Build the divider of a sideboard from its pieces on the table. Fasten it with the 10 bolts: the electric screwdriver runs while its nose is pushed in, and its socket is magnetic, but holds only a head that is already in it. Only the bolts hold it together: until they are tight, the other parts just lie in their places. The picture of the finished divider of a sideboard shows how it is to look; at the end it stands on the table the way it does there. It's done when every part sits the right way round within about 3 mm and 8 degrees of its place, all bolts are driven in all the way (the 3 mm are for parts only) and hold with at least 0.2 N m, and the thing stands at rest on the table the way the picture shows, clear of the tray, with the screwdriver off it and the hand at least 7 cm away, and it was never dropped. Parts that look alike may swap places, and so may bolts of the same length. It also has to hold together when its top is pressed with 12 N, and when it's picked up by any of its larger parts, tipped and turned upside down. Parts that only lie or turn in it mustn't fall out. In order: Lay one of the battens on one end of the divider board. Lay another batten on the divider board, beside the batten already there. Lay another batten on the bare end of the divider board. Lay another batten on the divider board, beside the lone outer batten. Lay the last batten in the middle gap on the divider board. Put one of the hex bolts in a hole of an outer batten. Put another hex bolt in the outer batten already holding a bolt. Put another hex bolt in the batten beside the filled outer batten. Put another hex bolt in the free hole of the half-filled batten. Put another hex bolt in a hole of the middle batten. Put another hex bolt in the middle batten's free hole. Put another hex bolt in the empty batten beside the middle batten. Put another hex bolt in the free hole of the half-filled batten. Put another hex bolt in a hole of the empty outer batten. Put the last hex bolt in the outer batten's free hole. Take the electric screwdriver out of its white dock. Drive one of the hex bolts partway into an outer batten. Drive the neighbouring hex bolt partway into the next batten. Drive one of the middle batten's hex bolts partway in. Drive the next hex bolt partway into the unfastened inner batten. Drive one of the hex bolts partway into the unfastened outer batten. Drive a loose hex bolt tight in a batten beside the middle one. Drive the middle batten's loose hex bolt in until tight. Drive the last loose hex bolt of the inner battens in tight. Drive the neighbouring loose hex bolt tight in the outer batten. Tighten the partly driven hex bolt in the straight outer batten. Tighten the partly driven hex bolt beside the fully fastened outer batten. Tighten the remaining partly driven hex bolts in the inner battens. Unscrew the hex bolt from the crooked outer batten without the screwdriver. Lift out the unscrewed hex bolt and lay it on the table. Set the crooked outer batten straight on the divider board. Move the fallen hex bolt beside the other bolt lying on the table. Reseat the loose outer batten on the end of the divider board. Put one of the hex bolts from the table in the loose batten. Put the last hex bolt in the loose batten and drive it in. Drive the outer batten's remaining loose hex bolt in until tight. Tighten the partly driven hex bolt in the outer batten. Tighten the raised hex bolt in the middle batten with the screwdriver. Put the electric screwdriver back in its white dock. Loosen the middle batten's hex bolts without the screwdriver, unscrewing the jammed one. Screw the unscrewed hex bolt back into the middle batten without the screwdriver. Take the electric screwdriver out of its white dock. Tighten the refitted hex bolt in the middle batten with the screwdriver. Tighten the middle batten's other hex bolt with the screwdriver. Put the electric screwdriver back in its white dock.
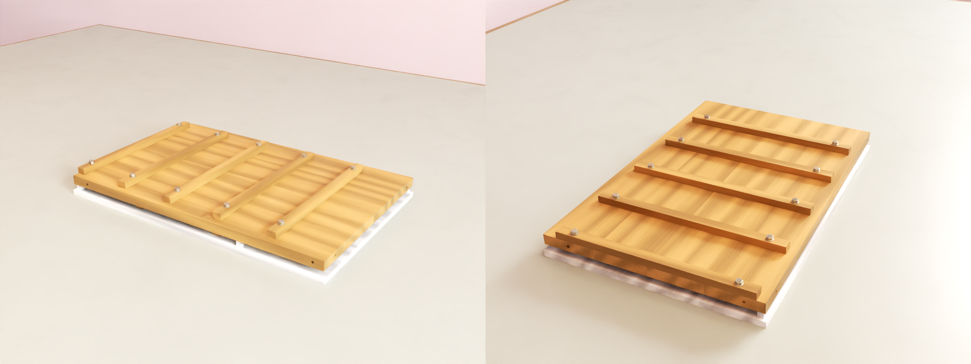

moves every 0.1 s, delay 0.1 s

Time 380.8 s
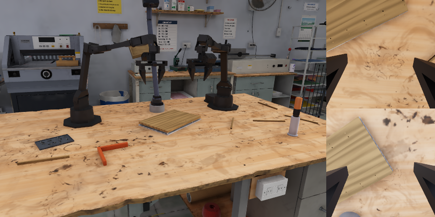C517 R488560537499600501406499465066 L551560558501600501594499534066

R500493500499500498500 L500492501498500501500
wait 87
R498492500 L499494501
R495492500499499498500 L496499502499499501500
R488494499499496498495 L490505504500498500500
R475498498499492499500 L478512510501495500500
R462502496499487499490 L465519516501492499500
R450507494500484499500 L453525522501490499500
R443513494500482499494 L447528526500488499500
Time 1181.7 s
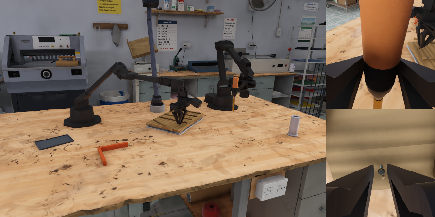C517 R524613539499600507558494581013 L596576565435536433429503570030

hold
R504489500500502497500
R504489501500509498500
R504489501500520499500
R504489500500534500500
R504489500500547501500
R504489500500557501500
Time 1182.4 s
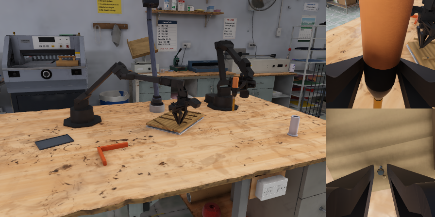C517 R524613539499600508577496563013 L596576565435536433429503570030

R504489500500564502500
R504489500500567502500
R504489500500568502500
R504489500500568502500
R504489500500568502500
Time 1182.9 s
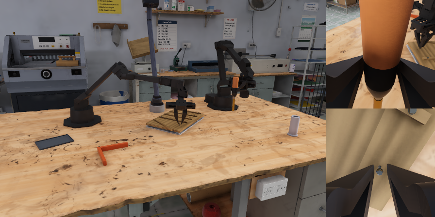C517 R524613539500600508598502483013 L596576565435536433429503570030

R503489500500568502500
R503489500500568502500
R503489500500568502500
R503488500500568502500
R503487500500569502500
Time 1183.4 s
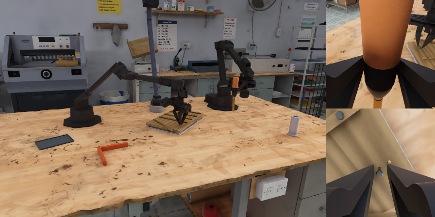C517 R524613539500600508537507407013 L596576565435536433429503570030

R503487500500569502500
R503487500500568502500
R503487500500568502500
R503486500500569502500
R503486500500569502500
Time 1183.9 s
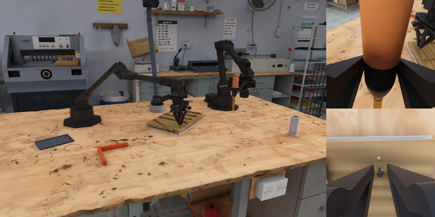C517 R524613539500600508439506421013 L596576565435536433429503570030

R504486500500569502500
R504487500500568502500
R504487501500568502500
R504487500500568502500
R504487500500568502500
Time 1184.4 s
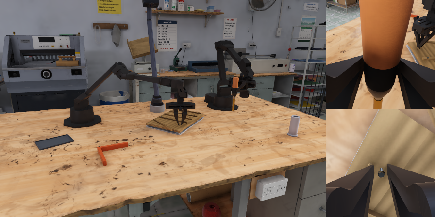C517 R524613539500600508401499511013 L596576565435536433429503570030

R504487500500567502500
R504487500500564502500
R504487500500558502500
R504487500500546501500
R504487500499534500500
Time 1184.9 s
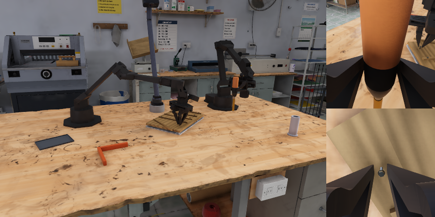C517 R524613539499600508453493588013 L596576565435536433429503570030

R504489500499519499500
R504489500499509498487
hold
hold
hold
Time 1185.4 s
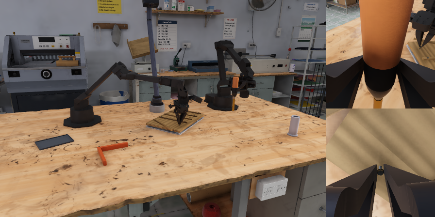C517 R524613540499600507482493598006 L596576565435536433429503570030

R504489499499498497500
R504489499499491497500
R504489499499480496500
R504489499499465495500
R504489499499453494500
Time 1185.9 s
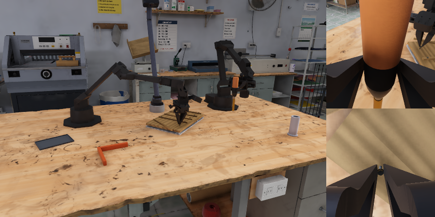C517 R524613540499600507474493596006 L596576565435536433429503570030

R504489499499442493500
R504489499499436493500
R504489499499433492500
R504489499499432492500
R504489499499432492500
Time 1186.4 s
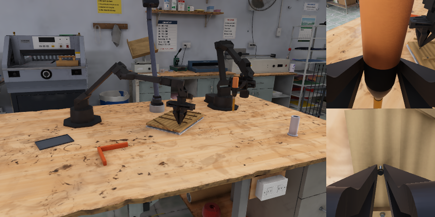C517 R524613540499600507411496545006 L596576565435536433429503570030

R504489499499432492500
R504489499499432492500
R504489499499431492500
R504489499499431492500
R504489499499431492500
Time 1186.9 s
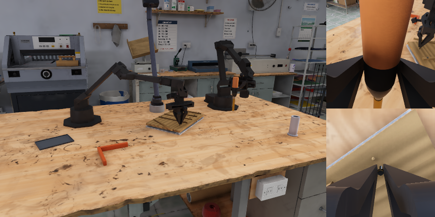C517 R524613540499600507415503448006 L596576565435536433429503570030

R504489499499431492500
R505489499499431492500
R505489499499431491500
R505489499499431491500
R505489499499431491500
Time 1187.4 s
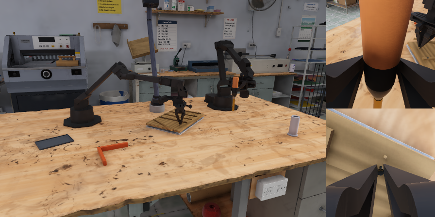C517 R524613540499600508501508400006 L596576565435536433429503570030

R505489499499432491500
R504489500499432492500
R504489500499432492500
R504489500499432492500
R504489500499432492500
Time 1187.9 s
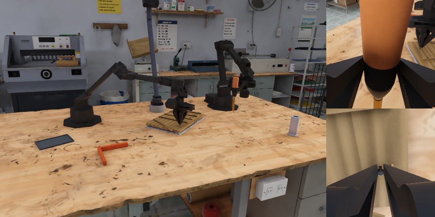C517 R524613539499600508586504449006 L596576565435536433429503570030

R504489500499431492500
R504489500499432492500
R504489500499436492500
R504489500499442493500
R504489500499454494500
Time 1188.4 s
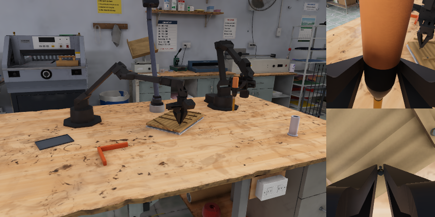C517 R524613539499600508585496553006 L596576565435536433429503570030

R504489500499466495500
R504489500499480496500
hold
hold
hold
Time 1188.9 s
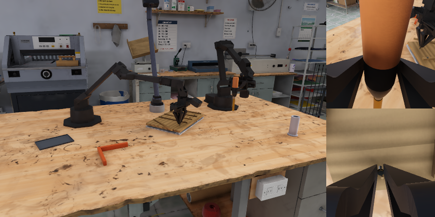C517 R524613539499600508558494581006 L596576565435536433429503570030

hold
hold
hold
hold
hold
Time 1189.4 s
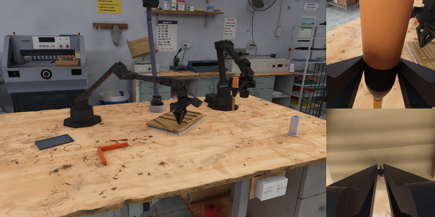C517 R524613539499600508558494581006 L596576565435536433429503570030

hold
hold
hold
hold
hold
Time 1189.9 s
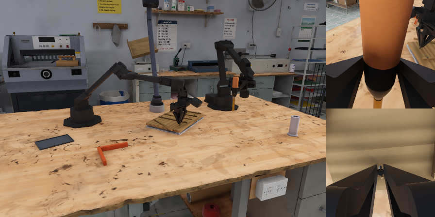C517 R524613539499600508558494581006 L596576565435536433429503570030

hold
hold
hold
hold
hold
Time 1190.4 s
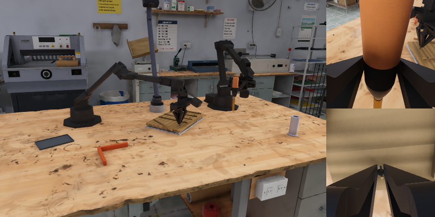C517 R524613539499600508558494581006 L596576565435536433429503570030

hold
hold
hold
hold
hold
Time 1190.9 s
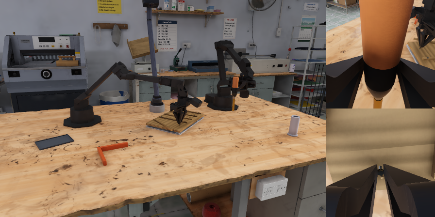C517 R524613539499600508558494581006 L596576565435536433429503570030

hold
hold
hold
hold
hold
